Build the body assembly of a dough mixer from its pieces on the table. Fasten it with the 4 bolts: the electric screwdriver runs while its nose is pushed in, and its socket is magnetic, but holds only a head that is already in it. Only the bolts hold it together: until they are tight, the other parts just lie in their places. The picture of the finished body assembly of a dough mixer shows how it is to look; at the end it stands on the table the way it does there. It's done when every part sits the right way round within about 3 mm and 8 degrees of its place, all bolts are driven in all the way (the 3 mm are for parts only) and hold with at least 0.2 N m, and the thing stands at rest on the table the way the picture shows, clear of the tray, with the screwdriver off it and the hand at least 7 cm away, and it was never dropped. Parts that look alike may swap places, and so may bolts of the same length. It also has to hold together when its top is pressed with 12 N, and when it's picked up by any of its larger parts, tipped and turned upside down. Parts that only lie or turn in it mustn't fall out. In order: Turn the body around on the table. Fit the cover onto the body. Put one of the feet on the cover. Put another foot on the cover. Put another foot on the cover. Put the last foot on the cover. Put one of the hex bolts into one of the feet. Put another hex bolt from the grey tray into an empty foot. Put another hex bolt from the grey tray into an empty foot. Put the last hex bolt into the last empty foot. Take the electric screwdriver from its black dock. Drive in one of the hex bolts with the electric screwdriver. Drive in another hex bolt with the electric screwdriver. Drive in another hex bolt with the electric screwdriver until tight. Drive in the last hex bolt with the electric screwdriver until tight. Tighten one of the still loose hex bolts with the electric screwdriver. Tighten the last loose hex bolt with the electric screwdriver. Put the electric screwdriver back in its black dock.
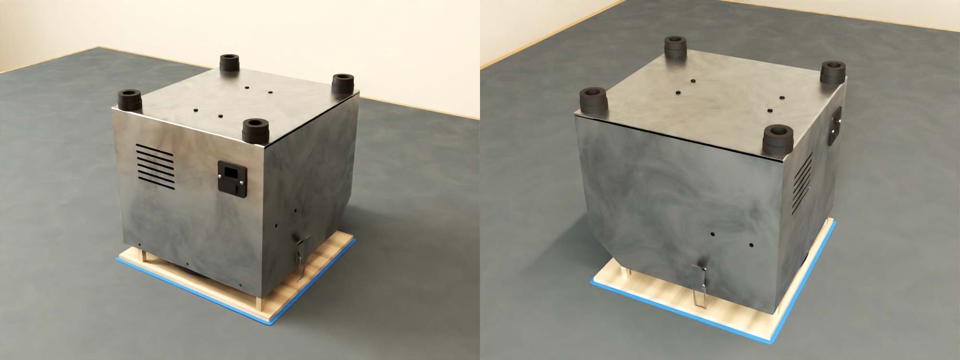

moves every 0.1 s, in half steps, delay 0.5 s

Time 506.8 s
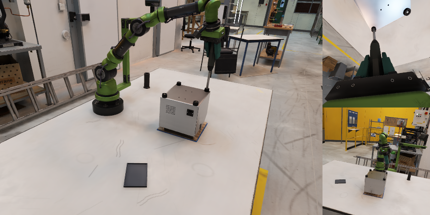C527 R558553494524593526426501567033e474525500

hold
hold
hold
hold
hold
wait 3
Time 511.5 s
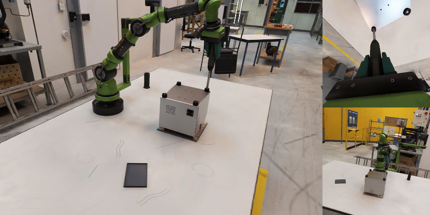C527 R558553494524594526426501567033e474525500

hold
hold
hold
hold
hold
hold
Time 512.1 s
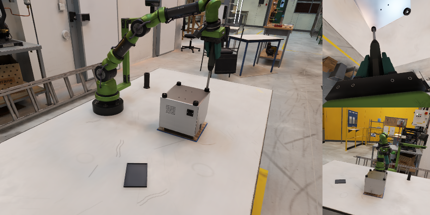C527 R558553494524594526426501567033e474526500

hold
hold
hold
hold
R502506501
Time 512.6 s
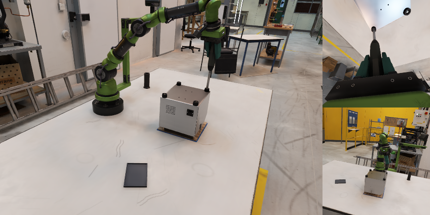C527 R558553494524594526426501567033e474526500

R502508501
hold
R499508502
hold
hold
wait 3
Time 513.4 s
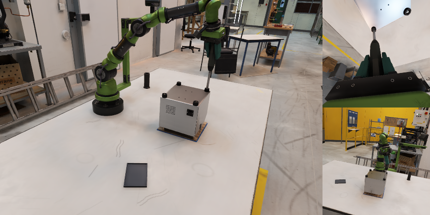C527 R558553494524594526426500567033e474525500

R501508498
hold
R503506499
hold
hold
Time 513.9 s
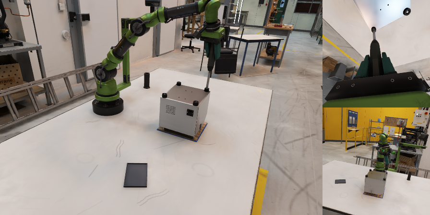C527 R558553494524594526426500567033e474525500

R503508499
hold
R504508501
hold
hold
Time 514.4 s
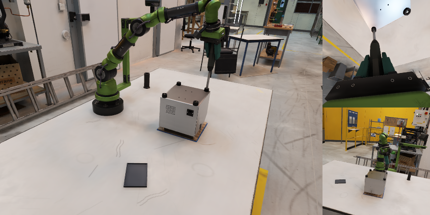C527 R558553494524594526426500567033e474525500

R502506501
hold
hold
R503508499
R503506499
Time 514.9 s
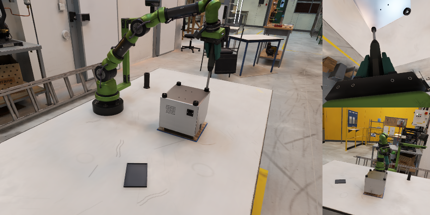C527 R558553494524594526426500567033e474525500

R503504499
R502502501
R502500501
hold
hold
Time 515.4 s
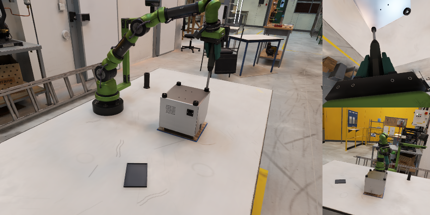C527 R558553494524594526426500567033e474525500

hold
hold
hold
hold
hold
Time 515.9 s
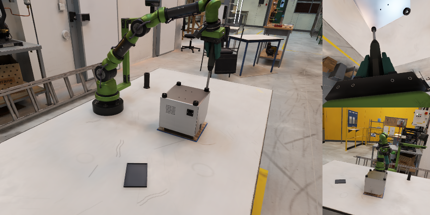C527 R558553494524594526426500567033e474525500

hold
hold
hold
hold
hold
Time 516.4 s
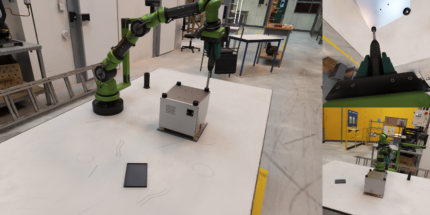C527 R558553494524594526426500567033e474525500

hold
hold
hold
hold
hold
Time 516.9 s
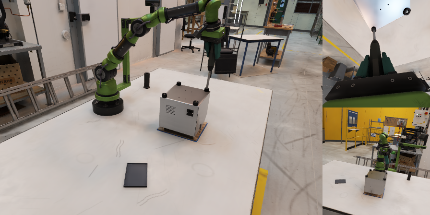C527 R558553494524594526426500567033e474525500

hold
hold
hold
hold
hold
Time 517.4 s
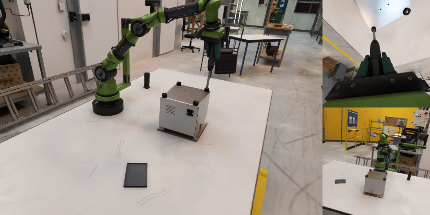C527 R558553494524594526426500567033e474525500

hold
hold
hold
hold
hold
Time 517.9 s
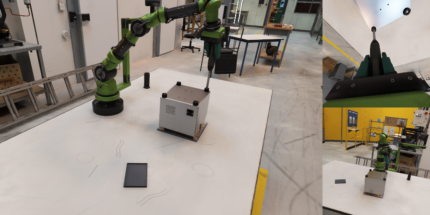C527 R558553494524594526426500567033e474525500

hold
hold
hold
hold
hold
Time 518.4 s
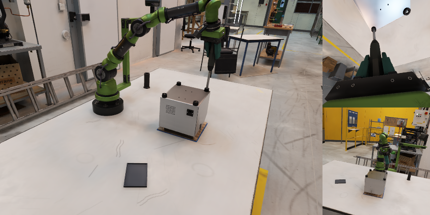C527 R558553494524594526426500567033e474525500

hold
hold
hold
hold
hold
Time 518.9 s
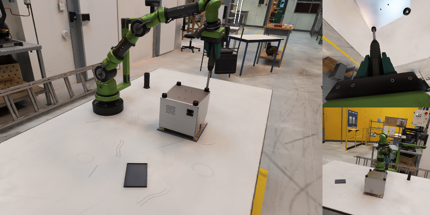C527 R558553494524594526426500567033e474525500

hold
hold
hold
hold
hold
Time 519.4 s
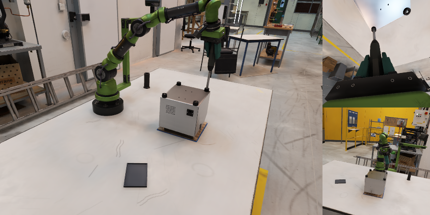C527 R558553494524594526426500567033e474525500

hold
hold
hold
hold
hold
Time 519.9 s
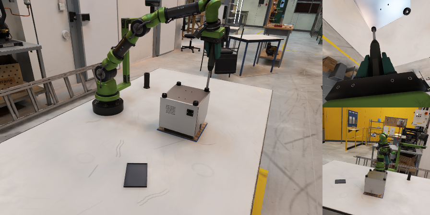C527 R558553494524594526426500567033e474525500

hold
hold
hold
hold
hold
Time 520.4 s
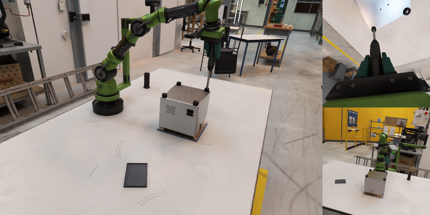C527 R558553494524594526426500567033e474525500

hold
hold
hold
hold
hold
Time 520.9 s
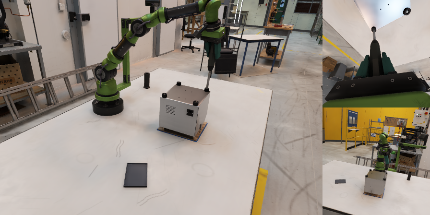C527 R558553494524594526426500567033e474525500

hold
hold
hold
hold
hold
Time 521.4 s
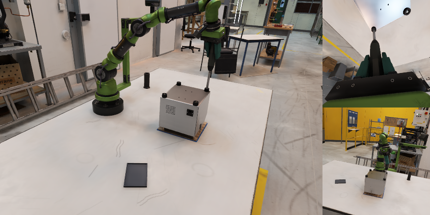C527 R558553494524594526426500567033e474525500

hold
hold
hold
hold
hold
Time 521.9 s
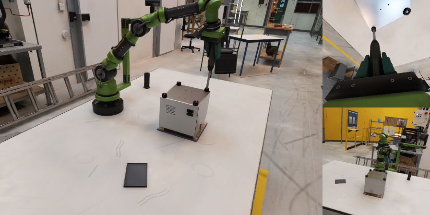C527 R558553494524594526426500567033e474525500

hold
hold
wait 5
R502502501
R501500498
R499496497
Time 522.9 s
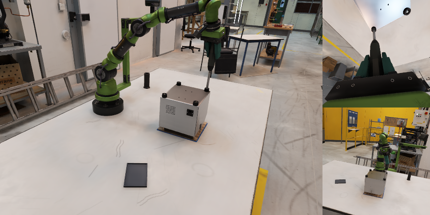C527 R558553494524594526426500567033e474525500

R499492497
R498488499
R500482500
R498476499
R490470492
R479466483497498501500
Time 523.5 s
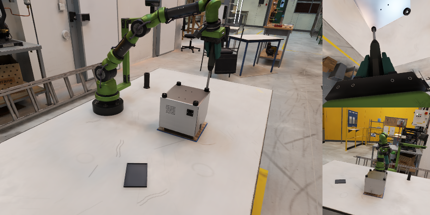C527 R558552494524594526426500567033e474526500

R461468468497496501500
R447476454497494503500
R438486444495494502500
R435496441494494504500
R434502438494494504500
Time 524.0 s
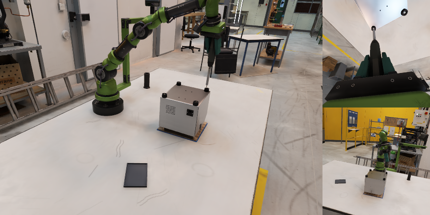C527 R556546492523594526425500566033e477528499

R434508438494494504500e449474489
R436516439495494502500
R438520438494494504500
R440526438494494504500
R443532442494494504500
